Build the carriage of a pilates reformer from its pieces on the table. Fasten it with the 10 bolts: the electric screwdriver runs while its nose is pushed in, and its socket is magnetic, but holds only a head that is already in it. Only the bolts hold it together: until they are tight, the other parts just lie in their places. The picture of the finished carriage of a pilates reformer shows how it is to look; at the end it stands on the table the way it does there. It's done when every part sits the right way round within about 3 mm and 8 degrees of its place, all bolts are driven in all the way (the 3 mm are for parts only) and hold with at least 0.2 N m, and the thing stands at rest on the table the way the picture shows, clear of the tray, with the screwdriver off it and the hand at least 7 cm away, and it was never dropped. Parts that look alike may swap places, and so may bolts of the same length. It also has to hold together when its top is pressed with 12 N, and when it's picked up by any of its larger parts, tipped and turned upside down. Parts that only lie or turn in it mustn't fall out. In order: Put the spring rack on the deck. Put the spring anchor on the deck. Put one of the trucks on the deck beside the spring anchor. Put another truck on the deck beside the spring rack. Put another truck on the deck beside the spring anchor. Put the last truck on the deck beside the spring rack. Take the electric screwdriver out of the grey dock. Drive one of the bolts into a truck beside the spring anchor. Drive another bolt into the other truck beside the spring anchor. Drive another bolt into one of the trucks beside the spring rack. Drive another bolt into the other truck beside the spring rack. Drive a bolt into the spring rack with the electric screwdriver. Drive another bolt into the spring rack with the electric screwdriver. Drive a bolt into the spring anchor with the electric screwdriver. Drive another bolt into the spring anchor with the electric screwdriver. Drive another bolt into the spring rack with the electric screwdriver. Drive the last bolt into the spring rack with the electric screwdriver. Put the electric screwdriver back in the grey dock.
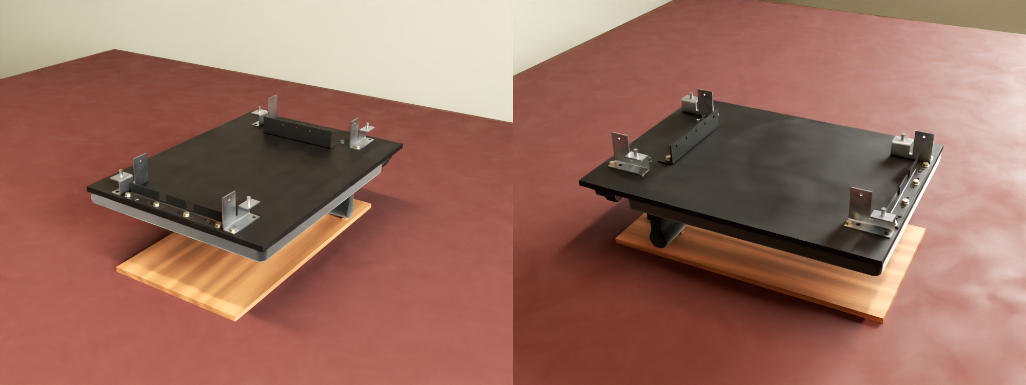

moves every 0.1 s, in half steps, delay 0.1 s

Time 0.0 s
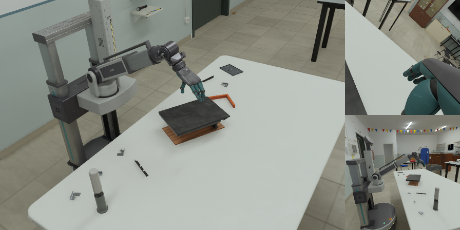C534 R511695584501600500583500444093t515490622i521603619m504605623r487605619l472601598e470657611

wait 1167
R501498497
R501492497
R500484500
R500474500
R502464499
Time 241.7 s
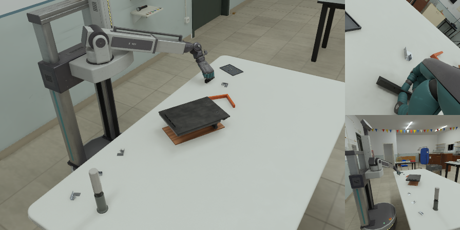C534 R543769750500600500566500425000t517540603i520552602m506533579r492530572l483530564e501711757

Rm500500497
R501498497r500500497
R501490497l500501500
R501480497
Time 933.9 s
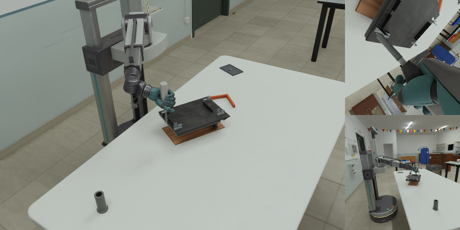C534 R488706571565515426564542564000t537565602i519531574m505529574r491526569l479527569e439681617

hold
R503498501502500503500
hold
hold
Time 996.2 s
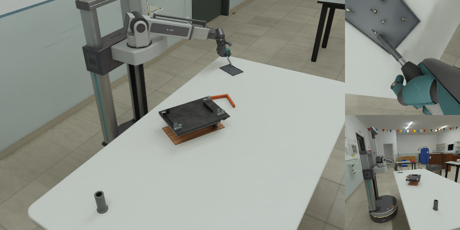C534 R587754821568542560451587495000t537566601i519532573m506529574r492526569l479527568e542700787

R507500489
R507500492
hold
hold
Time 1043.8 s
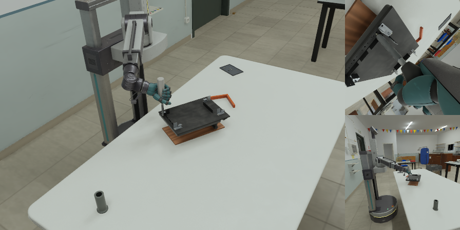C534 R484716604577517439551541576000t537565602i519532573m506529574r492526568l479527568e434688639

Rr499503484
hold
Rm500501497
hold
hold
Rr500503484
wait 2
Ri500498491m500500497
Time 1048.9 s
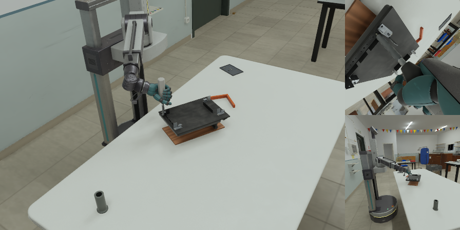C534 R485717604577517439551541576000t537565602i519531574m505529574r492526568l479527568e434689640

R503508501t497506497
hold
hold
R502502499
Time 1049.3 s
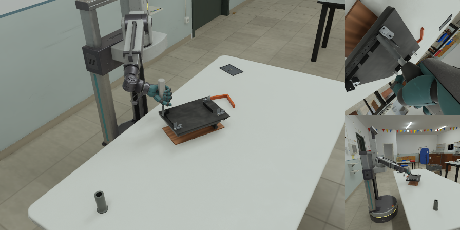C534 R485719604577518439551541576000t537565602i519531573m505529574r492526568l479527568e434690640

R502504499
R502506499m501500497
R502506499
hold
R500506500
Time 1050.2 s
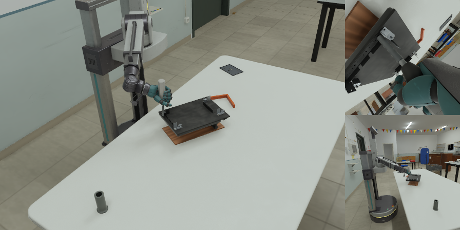C534 R485720604577518439550541576000t536565602i519531574m506529574r492526568l479527568e434690639

hold
hold
hold
R500506500
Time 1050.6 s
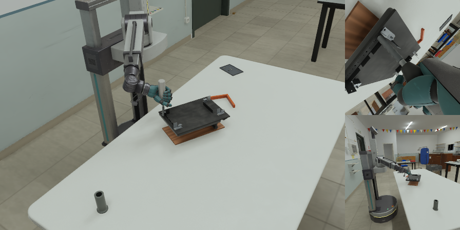C534 R485720604577519439550541576000t536565601i519531574m506529574r492526568l479527568e435691639

hold
hold
Ri500499491m500500497
Rr500503485
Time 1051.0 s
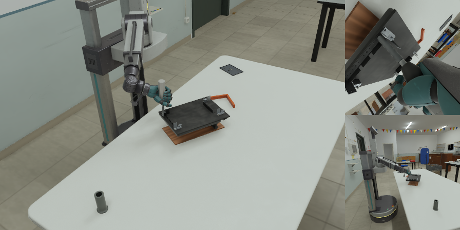C534 R485720604577519439550541576000t536565601i519531574m506529574r492526568l479527568e434691639

R500506500
hold
hold
hold
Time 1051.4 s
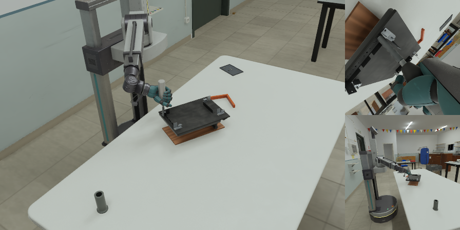C534 R485720604577518439550541576000t536565602i519531574m506529574r491526568l479527568e434691639

R500506500
hold
hold
R502506499i501499491
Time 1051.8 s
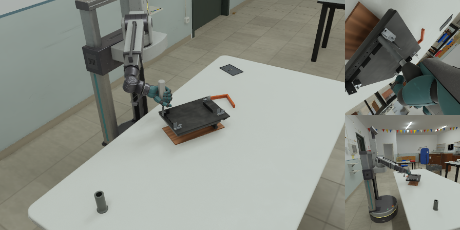C534 R485721604577518439550541576000t536565602i519531574m506529574r491526568l479527568e434691639

hold
Rt498505497m499500498
R500506500
hold
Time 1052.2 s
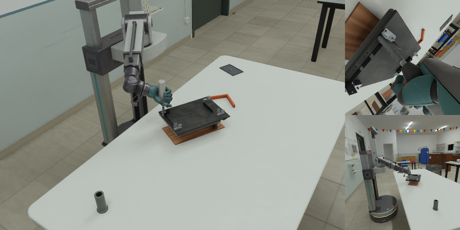C534 R485721604577519439550541576000t536565602i519531574m505529574r491526568l479527568e435691639

Rt498506497
Rm501500497l504501485
hold
R500506500
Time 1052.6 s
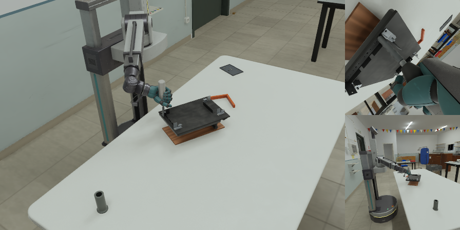C534 R485721604577519439550541576000t536565602i519531574m505529574r491526568l479527568e435691639

hold
hold
hold
hold
Rt498507496r501502485
hold
hold
hold
Rm500499497l503501485
hold
hold
hold
Rt498507495
Rm501500497
hold
hold
hold
hold
hold
Rm500500497
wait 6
Rl504501485
R500504500
R500500500
R500498500
R500496500
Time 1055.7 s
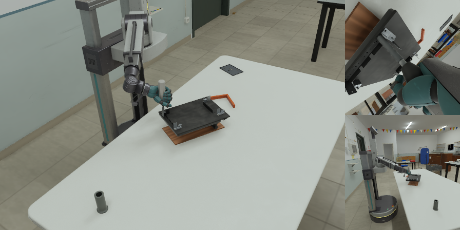C534 R485720604577519439550541576000t537565601i519531574m506529574r492526568l479527568e435691639

R500494500t497507496
R500494500
R502492499
R502488499
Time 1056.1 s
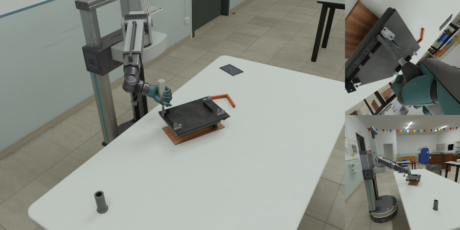C534 R485719604577517439551541576000t536566601i519531574m506529574r492526568l479527568e434691640

R502488499
R502486496
R501480495l503501485
R500472496m500501497
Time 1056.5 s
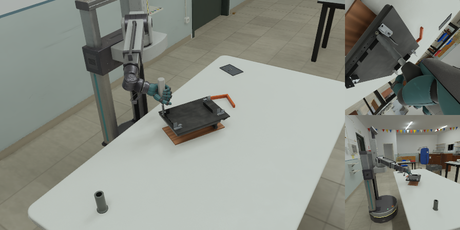C534 R485717604577518439551541576000t536566601i519531574m506529574r492526568l479527568e434689639

R494460497
R483454494
R464466490
R455484489
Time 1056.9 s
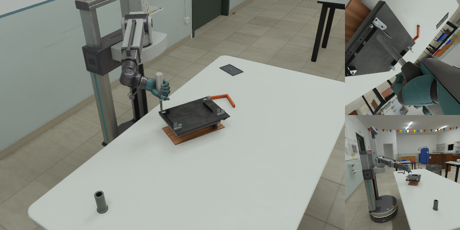C534 R482708603577518439551541576000t536566601i519531574m506529574r492526568l479527568e432682639

R460492491m500500497
R474494494
R489498497
R499500498m500499497
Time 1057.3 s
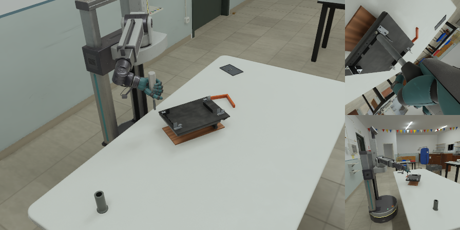C534 R474707601577517439551541576000t536566601i519531574m506529574r492526568l479527568e426680637

hold
hold
hold
hold
hold
hold
hold
Rl503500485
Rr500502484
hold
hold
hold
hold
Rt498506497
hold
hold
hold
Rr500502485l504501485
hold
hold
hold
Rl504501484
hold
hold
hold
hold
Rl503501485
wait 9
Rm500500497
hold
hold
hold
hold
hold
hold
Rt497507496
Rr501502485
hold
hold
hold
Rl503501485
hold
hold
hold
hold
hold
hold
hold
Rr500502485
hold
hold
hold
hold
hold
hold
Rl503501484
hold
hold
hold
hold
hold
hold
Ri500499490
Rt498506496
hold
Rm501500497
hold
hold
hold
Rm500500497
hold
hold
hold
hold
Ri501499491m500500497
hold
hold
hold
hold
hold
hold
hold
hold
Rt497506497
hold
hold
Ri500499491
Rm499500497
hold
Rl503500485
hold
Rm500500497
hold
hold
Rm501500497
hold
hold
Rl504501485
hold
Ri501499491
hold
hold
hold
hold
hold
hold
hold
hold
Rl503500485
hold
hold
Rm500499497
hold
hold
hold
Rt498506496
hold
hold
Rm499500497
hold
Rr501503485
Ri500499491m500500497
hold
hold
Rl504501485
hold
Rm501500497
hold
Rr500502485
hold
hold
hold
hold
hold
Rt497506497m500500497l503500485
hold
hold
R503498501i501499491
R512498505501498502500
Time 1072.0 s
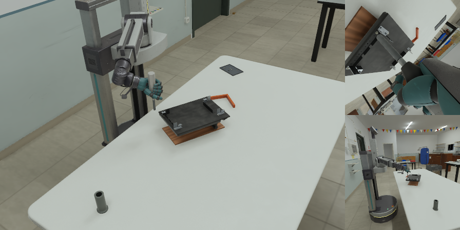C534 R474707601577517439551541576000t537565602i519531573m506529574r492526568l479527568e425680637

R527496510499496503500
R548492519496490505500
R564488527491486505500
R581490536491484505500
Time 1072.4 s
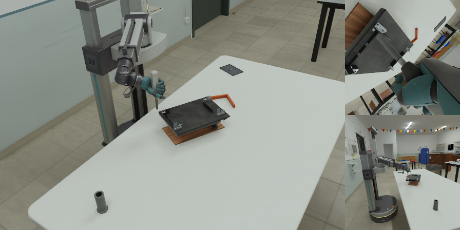C534 R479706604579517442547543577000t537565602i519531574m506529574r492526568l479527568e429679638

R592492544490482506500
R596494551490480506500
R594494554490478506500
R590498559490478506500
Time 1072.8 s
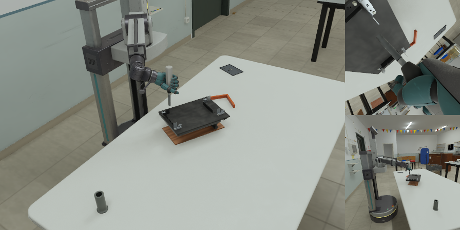C534 R498705613586516451536550578000t537565602i519531574m506529574r492526568l479527568e445677642

R587500563490478506500
R586500566489476504500m499500497
R585502564489476504500
R580504567491476505500i500499491
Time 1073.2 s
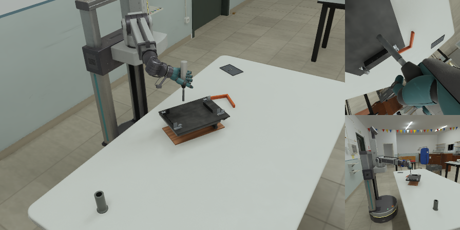C534 R517704626592515463522558578000t537565602i519531574m505529574r492526568l479527568e460676649

R578506571491478505500l504501485
R575506574490476503500m500500497
R575506577489476504500
R571506579490476503500
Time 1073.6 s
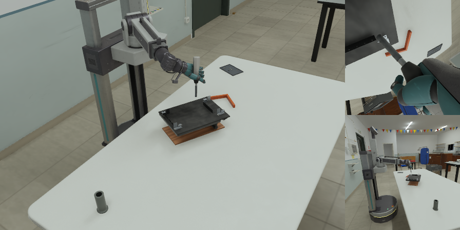C534 R534706642596514478508565576000t536565602i519531573m505529574r492526568l479527568e475675657

R568508581490476503500m501500497
R566512582490476503500
R562512584489474502500
R558514584489474502500
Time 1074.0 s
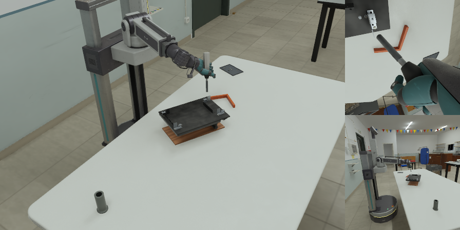C534 R549708660599515493495571570000t536565602i519531573m506529574r492526568l480527568e488676667

R557514587490474503500i501499491
R554516589490476503500
R549516589489476502500
R544518592489474502500l503501485
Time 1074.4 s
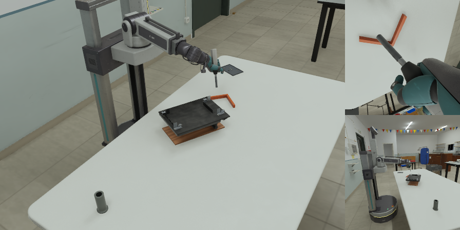C534 R562711679598515509482576562000t536565602i519531573m506529574r492526568l480527568e500677678

R543518595489474502500
R540520597489474502500
R535522597491474501500
R531522598491474501500t498506497
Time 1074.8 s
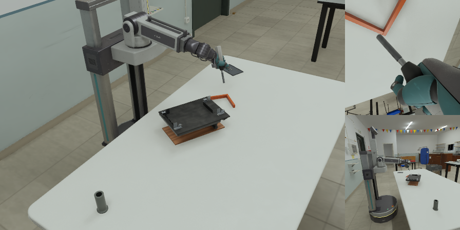C534 R571715700595516525472581551000t536565602i519531573m506529574r492526568l479527568e511679691

R529522599489472502500
R525522599489472502500
R522524598491474501500
R518526598491474501500
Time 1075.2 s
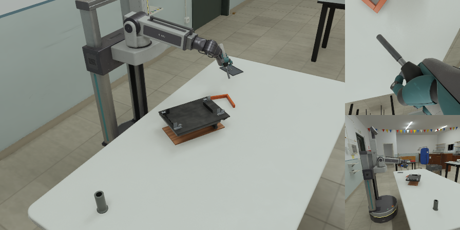C534 R577720722589518542464585539000t537565602i519531573m506529574r492526568l479527568e520682705

R514528600491472501500
R511528600490472499500m500500497
R509530599490474499500t498506496r500502486
R504530599490474499500
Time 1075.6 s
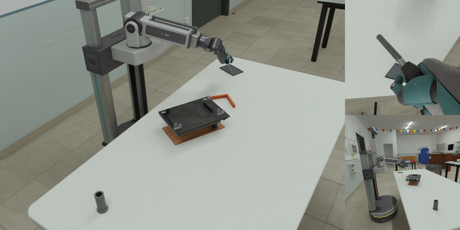C534 R580726745580520557460588525000t537565602i519531573m506529574r492526568l479527568e527685720

R501532598490472499500
R497534599491472501500
R493534599491472501500i500499491
R489534597490472499500t497506496
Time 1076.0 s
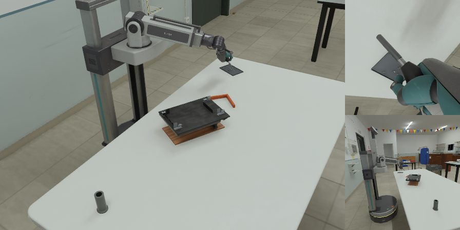C534 R581734767568523569458590511000t537565602i519531573m506529574r492526568l479527568e532690735

R485534594492472498500
R482536593492474498500
R479538591490474499500
R476536583491476501500
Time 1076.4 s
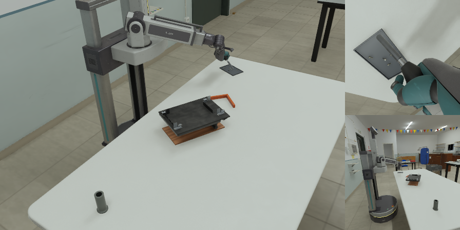C534 R577741789554526580459591498000t537566601i519532573m506529574r492526568l479527568e535695751

R476532574494478501500m500500498
R481526555496482500500
R488518535496488500500t498505497
R493508516
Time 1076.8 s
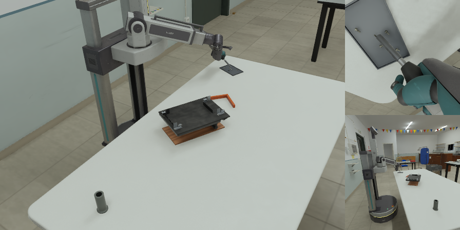C534 R572749805542530586462591487000t536566601i519532573m505529574r492526568l479527568e535700764

hold
hold
hold
hold
Ri501499491
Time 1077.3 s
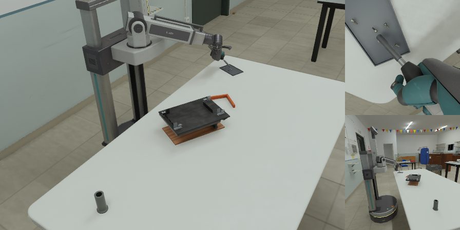C534 R571750808540530586462591485000t537566601i519532573m505529574r492526568l479527568e535700766

R501498497498498501500
Rt497505498
R501498497498500501500
Rl503501486
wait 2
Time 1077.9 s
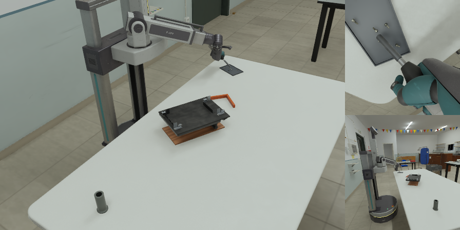C534 R571750808539531587462591485000t537565602i519532574m506529574r492526568l479527568e536700766

hold
hold
hold
hold
hold
hold
hold
hold
Rt498506496
hold
Rm500499497
hold
hold
hold
Ri500498492
hold
hold
hold
Rt497505497
hold
Rm500500498
hold
hold
hold
Ri501499491
hold
hold
hold
Rr501502487
Rt498506497
hold
hold
hold
hold
hold
Ri501499492
hold
hold
hold
hold
hold
hold
Rm501501497r500502487
hold
hold
Rm500500497
Ri500499492
hold
hold
hold
hold
Rm500499497
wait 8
R500502496
R498510492
R498510492
R500504496
hold
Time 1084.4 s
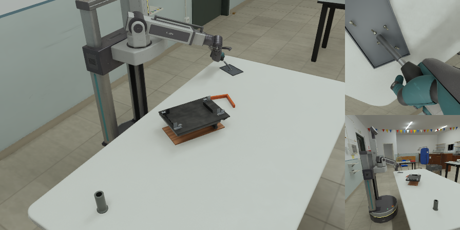C534 R571752807539531587462591485000t537565602i519532574m506529574r492526568l479527568e535702766

R501498497
hold
hold
hold
hold
hold
Ri501498491
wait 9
Rr500501487
Rm500500498
Rt498505497
hold
hold
hold
hold
Ri500499491
hold
hold
hold
hold
Rt497506497
hold
hold
hold
Ri501499492
hold
hold
hold
hold
hold
hold
Rm500499497r501502487
hold
hold
R501498497m500500497
R508500498499504498500
R514500501497510499500
R517502502498512501500
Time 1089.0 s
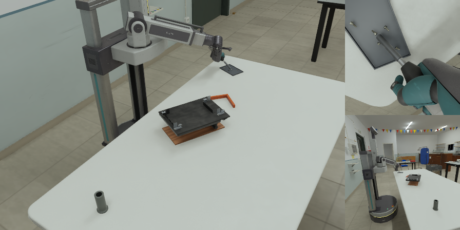C534 R572752807541531586463592485000t536565602i519531574m505529574r492526568l479527568e535702766

R516502500498512501500
R511500498t498506496
hold
hold
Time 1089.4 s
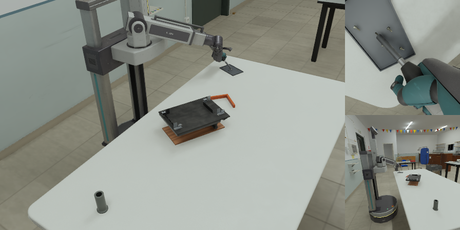C534 R575753808547531583461591487000t536565602i519531574m505529574r492526568l479527568e536703767

Rr500501487
hold
hold
hold
hold
hold
Ri500499491
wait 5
R498502497
R498506497
R501508497
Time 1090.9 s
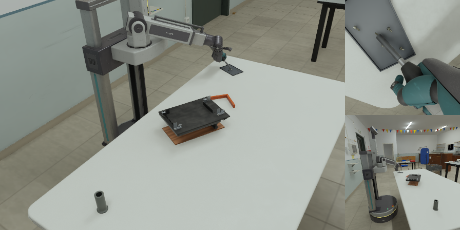C534 R575754807547531583462591487000t537565602i519532573m505529574r492526568l479527568e536703767

R501506497
Rt497505497
Rm500500498
hold
hold
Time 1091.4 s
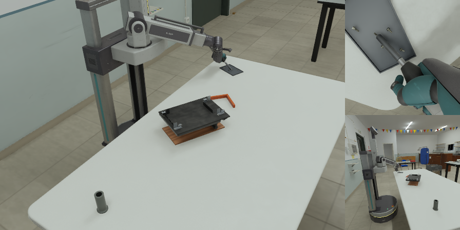C534 R575755807547532582462591487000t536565601i519532573m505529574r492526568l479527568e536704767

hold
Ri501498492l504501486
hold
hold
Rl504502486
Rm501500497
hold
Rt498506497
hold
Rl503501486
hold
Rm500500497
hold
Ri500499492
hold
hold
Rl503501486
hold
Rm499500497
Rr501502487
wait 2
Ri501499492
hold
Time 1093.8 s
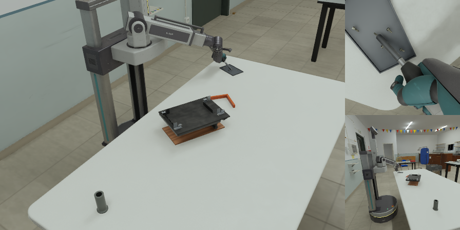C534 R575755807547532582462591487000t537565602i519531574m506529574r492526568l479527568e536704767

Rm501500498l503501485
hold
hold
hold
Rr500502487l502500486
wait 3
Rl503501485
Rt497507496
R506500499501506502500
R513500499501514502500l503501485
R522500501501520502500
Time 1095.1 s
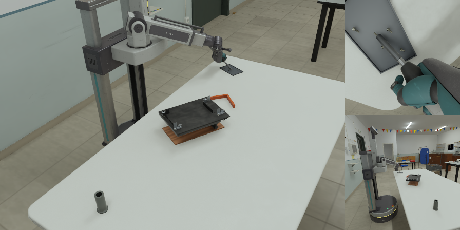C534 R576755807550531581461591488000t536565602i519531574m506529574r492526568l479527568e536704768

R525500504501522502500
R527500503501524502500m500499497
R529500502501528502500
R531500501503530501500r500501487
